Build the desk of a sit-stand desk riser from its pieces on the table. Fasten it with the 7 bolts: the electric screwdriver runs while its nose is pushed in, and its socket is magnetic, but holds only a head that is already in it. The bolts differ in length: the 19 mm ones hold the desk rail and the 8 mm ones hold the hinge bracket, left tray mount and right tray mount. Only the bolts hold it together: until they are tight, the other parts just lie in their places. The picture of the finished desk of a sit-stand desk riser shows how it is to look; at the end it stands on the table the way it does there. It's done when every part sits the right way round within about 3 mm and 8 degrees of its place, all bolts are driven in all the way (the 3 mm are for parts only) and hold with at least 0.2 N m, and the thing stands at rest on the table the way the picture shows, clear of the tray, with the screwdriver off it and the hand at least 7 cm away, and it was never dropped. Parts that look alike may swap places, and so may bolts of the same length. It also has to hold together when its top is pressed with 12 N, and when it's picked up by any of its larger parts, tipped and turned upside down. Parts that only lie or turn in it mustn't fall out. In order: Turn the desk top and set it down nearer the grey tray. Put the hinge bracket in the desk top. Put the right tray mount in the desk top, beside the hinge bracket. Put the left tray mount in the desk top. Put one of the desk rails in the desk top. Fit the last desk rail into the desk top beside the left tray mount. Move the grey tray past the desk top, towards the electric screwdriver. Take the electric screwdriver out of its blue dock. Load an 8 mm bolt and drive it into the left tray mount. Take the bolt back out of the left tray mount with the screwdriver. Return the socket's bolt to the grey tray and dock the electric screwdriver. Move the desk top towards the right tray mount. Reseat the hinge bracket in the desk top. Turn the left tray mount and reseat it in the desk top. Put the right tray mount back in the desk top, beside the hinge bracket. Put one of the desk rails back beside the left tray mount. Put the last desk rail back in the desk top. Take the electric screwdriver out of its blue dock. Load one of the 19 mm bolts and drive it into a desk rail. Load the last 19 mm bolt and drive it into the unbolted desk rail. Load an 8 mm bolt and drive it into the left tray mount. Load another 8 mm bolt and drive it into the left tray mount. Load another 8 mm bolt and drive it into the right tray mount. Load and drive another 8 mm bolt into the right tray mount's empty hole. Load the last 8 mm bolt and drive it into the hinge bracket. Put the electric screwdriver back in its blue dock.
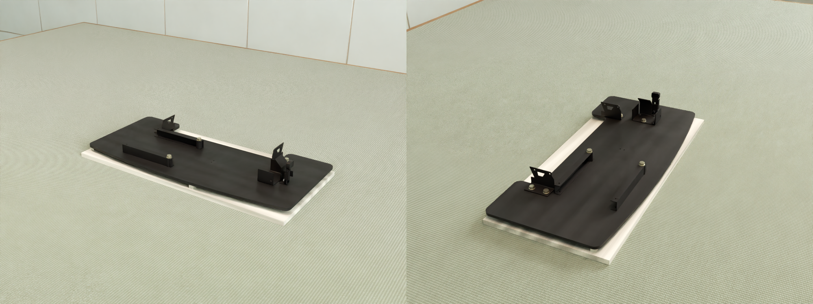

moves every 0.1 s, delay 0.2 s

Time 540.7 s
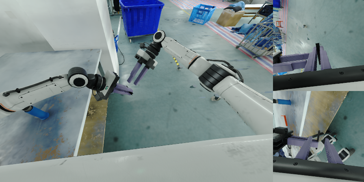C554 R493602339446570454567569526043e570560307 L491609327567570525445569453010e384561269 E494554

B461500500
L500499499 B452500500
B445500499
B440500499
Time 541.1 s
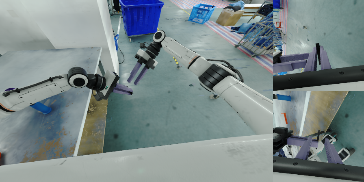C554 R493602339446570453567569526043e570560306 L491609327567570525445569453010e384561269 E494554

B437500500
B436500500
B439500500
B443500500
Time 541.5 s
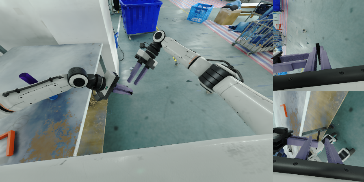C554 R493602339446570454567569526043e570560307 L491609328567570525445569453010e384561269 E494554

B449500500
B458500499
B468500499
B479500500
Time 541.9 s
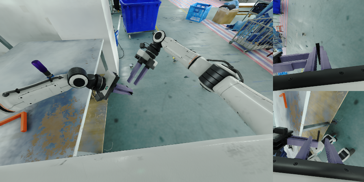C554 R493602339446570454567569526043e570560307 L491609328567570525445569453010e384561269 E494554

B491500501
R499501501 L499501501 B499500503
R497501501 L497501501 B501500507
R493500499500498500500 L494500499500499500500 B500500513
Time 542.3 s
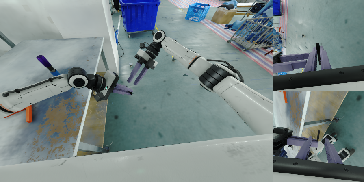C554 R493602339446570454567569526043e570560307 L491609328567570525445569453010e383561269 E494554

R490499498500497500500 L492499498500497500500 B499500520
R488500499500497500500 L489500499500497500500 B499500527
R488500499500497500500 L489500499500497500500 B500500533
R488500498 L489500498500497499500 B500500539
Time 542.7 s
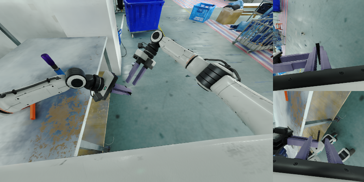C554 R491602339446570453567570527043e566559308 L489609327567570526446569453010e381561266 E494554

R489500499501498500500 L490500498500498500500 B500500544
R489500499501497500500 L491500498500498500500 B499500549
R490500499500497500500 L490500499500497500500 B500500554
R490500498500498500500 L491500498 B500500559
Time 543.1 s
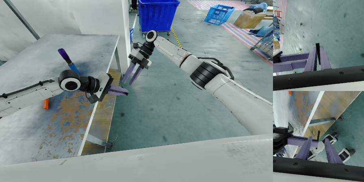C554 R486602338448570451565570529043e559558309 L484609327565570529448569450010e378560261 E494554

R490500498500498500500 L491500498500498500500 B500500563
R491501498 L492500498500498500500 B500500567
R491500498501498500500 L493500499500498500500 B500500571
R492500499 L494500499500498500500 B500500574
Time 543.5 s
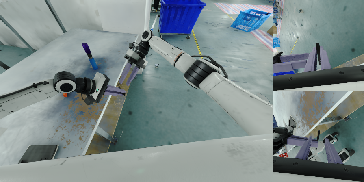C554 R481602338450570448564570533043e554556308 L480609326564570531450569448010e376559260 E494554

R493499499500499499500 L494500498 B500500577
R495500499500499500500 L495500498500499500500 B500500579
R495500499500499500500 L495500499 B500500581
R496500500500499500500 L497500499500499500500 B500500582
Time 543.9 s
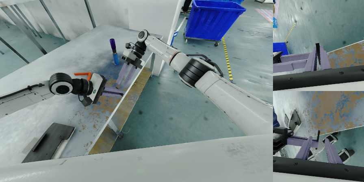C554 R477602337452570447563569534043e549555308 L477609325563570533451569447010e375558258 E494554

R497500500 L498500499 B500500583
R498500500 L498500500500499500500 B500500583
B500500583
B500500583
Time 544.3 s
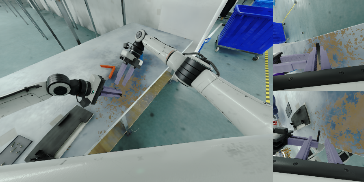C554 R476602337453570446562570535043e546553308 L476609325563570534452569446010e374558256 E494554

R500500500 B500500582
R501500500 L501500500 B500500580
R503500501 L503500500 B500500577
R504500501500501500500 L504500501500501500500 B500500575
